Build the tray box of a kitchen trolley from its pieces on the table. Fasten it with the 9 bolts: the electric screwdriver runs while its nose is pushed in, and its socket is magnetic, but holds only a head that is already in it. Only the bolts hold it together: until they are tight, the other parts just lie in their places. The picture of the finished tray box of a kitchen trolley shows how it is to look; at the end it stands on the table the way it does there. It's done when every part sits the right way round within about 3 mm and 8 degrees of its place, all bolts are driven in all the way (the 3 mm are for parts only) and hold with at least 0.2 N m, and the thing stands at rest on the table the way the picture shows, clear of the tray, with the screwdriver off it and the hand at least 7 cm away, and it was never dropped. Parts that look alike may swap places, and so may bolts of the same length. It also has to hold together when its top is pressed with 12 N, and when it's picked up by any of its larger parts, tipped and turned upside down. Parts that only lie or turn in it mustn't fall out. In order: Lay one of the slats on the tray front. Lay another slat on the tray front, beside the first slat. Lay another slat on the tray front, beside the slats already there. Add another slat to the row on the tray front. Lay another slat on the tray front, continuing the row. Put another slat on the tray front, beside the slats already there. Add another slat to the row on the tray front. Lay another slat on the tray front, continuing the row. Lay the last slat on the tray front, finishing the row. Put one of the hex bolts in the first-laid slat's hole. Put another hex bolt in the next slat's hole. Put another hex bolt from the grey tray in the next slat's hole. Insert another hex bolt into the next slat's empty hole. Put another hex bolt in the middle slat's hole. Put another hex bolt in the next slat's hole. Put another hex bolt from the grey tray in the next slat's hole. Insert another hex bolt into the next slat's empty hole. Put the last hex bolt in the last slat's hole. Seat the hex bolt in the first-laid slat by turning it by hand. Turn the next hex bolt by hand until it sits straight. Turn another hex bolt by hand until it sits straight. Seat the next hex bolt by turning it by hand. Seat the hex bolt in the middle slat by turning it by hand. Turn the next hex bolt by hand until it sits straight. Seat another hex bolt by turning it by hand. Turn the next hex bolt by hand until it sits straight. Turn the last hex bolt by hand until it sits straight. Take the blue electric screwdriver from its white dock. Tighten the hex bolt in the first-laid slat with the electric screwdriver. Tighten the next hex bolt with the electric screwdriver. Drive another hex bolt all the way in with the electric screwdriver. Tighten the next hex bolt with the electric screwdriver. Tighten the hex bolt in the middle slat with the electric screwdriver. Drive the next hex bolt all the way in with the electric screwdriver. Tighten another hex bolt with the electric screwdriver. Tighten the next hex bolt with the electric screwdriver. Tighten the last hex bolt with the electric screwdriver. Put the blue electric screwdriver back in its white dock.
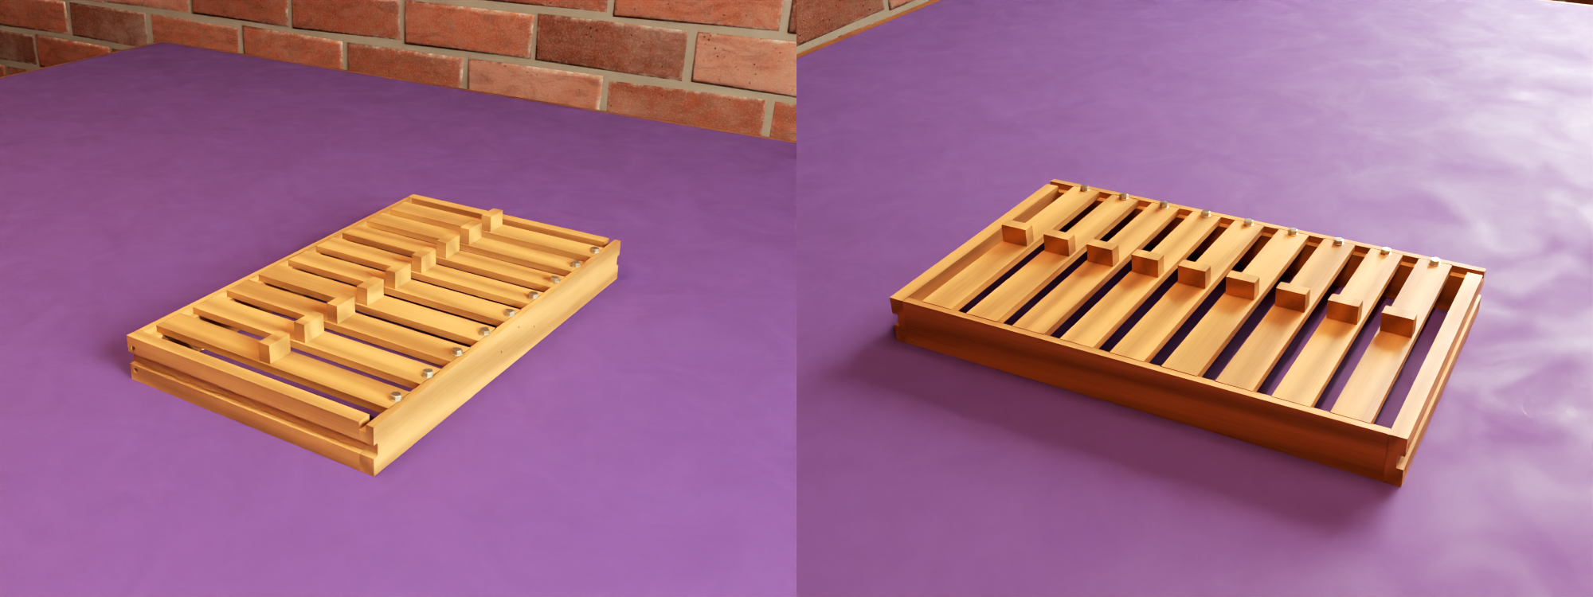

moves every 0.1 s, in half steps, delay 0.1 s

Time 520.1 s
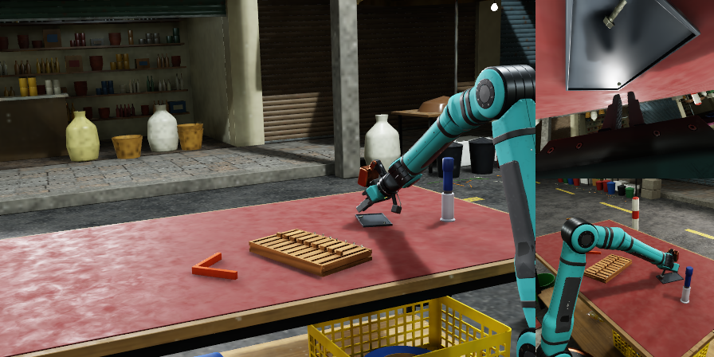C510 R573624750448563558425499434012

R500510500503504500500
hold
hold
hold
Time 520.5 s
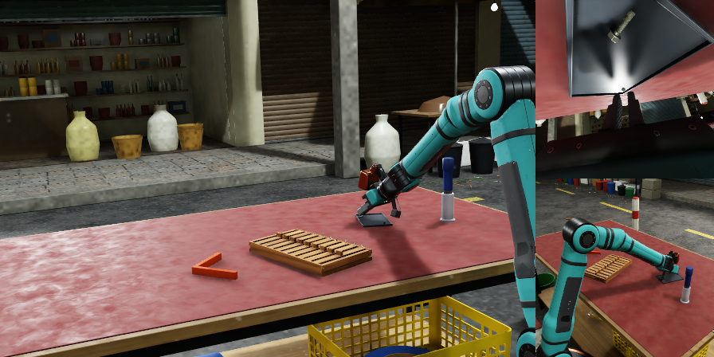C510 R573626751450562560423500436012

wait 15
R498502499
R498504499
R498506499
R500506497
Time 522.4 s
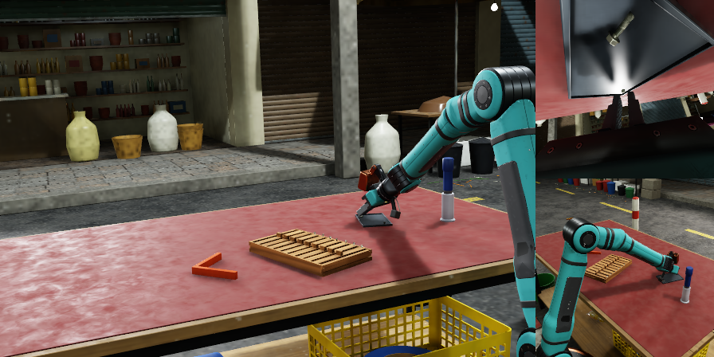C510 R573627751450562560423500436012

R500506497
R500506497
R500504497
R500502497
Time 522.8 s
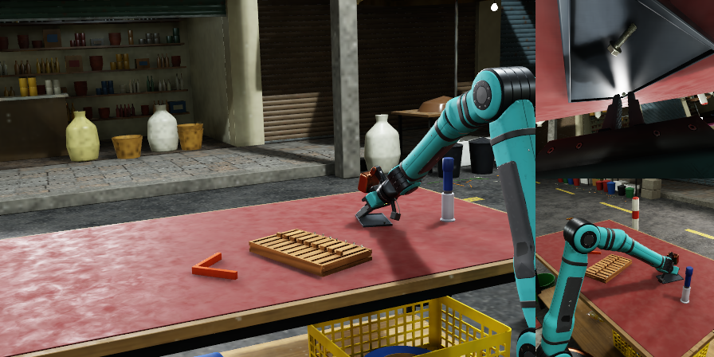C510 R573629751450562560423500436012

R500502497
R500498497
hold
hold
hold
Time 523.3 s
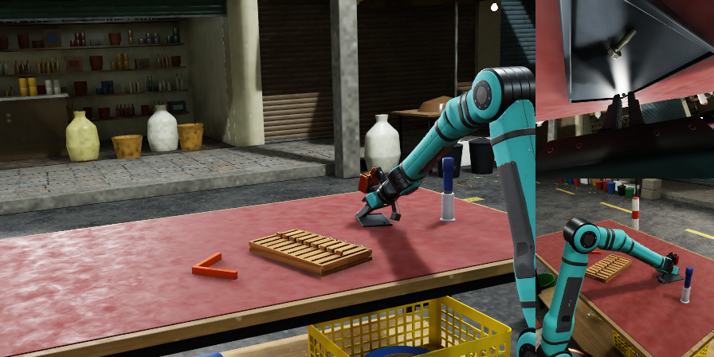C510 R573629750450562560423500436012

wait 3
R500498500
R500498500500500500494
hold
hold
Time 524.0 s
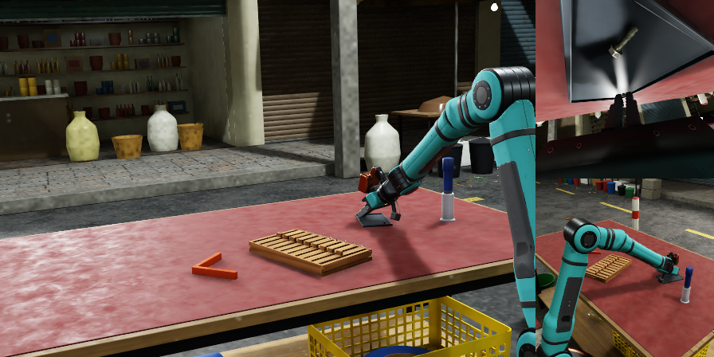C510 R573629751450562560423500436006

hold
R500498497500500500497
R500498497500500500504
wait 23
R500486497
R498472496498502499500
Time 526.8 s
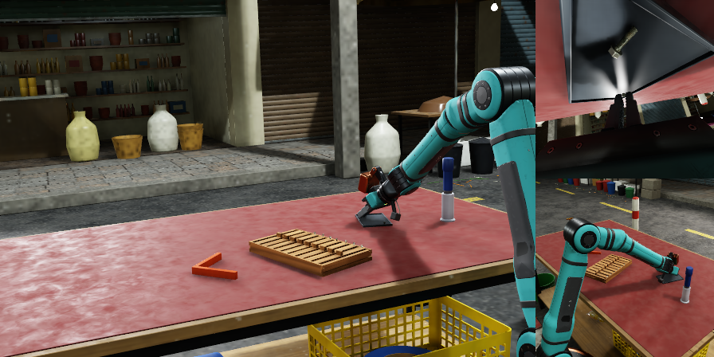C510 R573629751450562560423500436006

R493460489495506496500
R485458480491512492500
R479458475489516491500
R478460473487520490500
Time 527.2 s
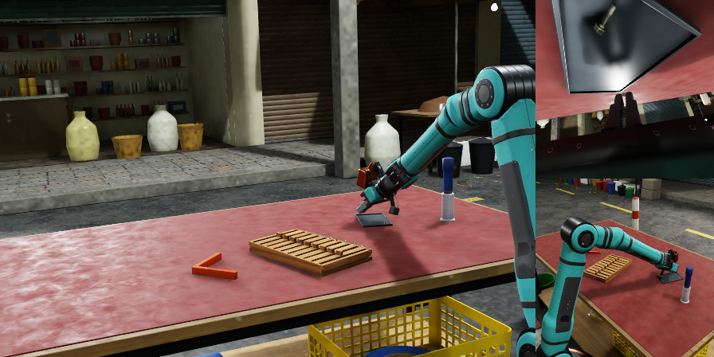C510 R572624749453565560421499438006

R479468472487522490500
R477474470484522491500
R477476469482522491500
R477478468483524490500
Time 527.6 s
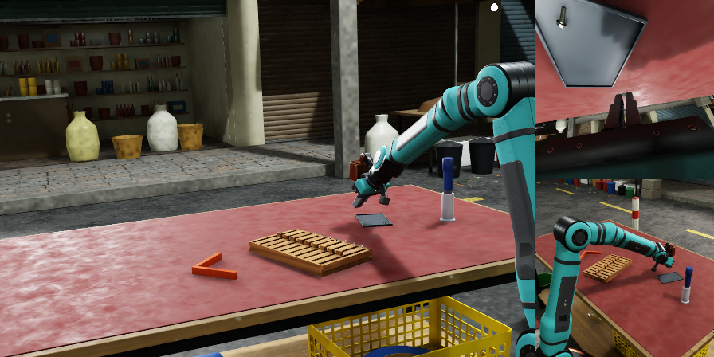C510 R569619745463571559415500447006

R477478467483524490500
R468476457474532489500
R455474440464544488500
R445474424453556488500
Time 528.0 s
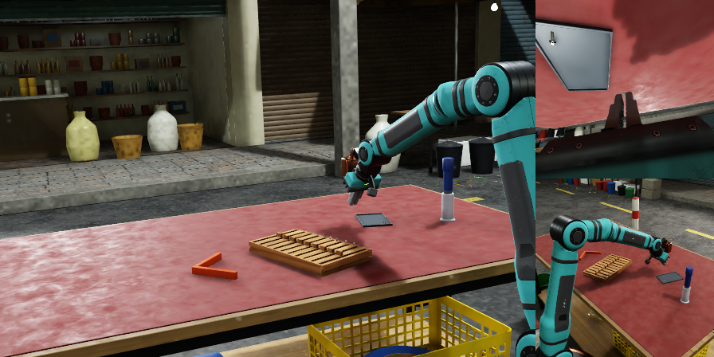C510 R563615738477581554407499463006

R437476415449562490500
R436480412446564494500
R434486411444564499500
R434490411444562507500
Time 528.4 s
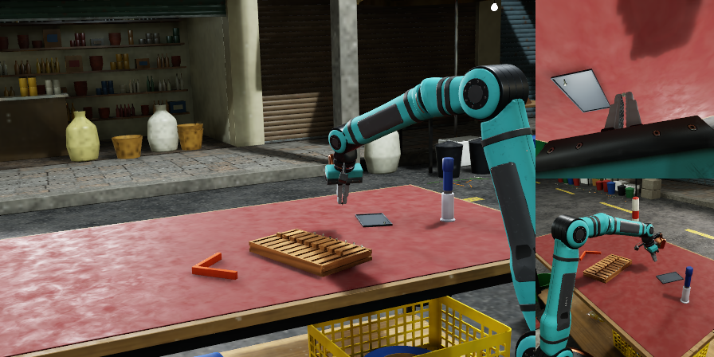C510 R553611724499595532400499498006

R432492411443562513500
R433494413446562518500
R434498413446562524500
R433508412451562528500
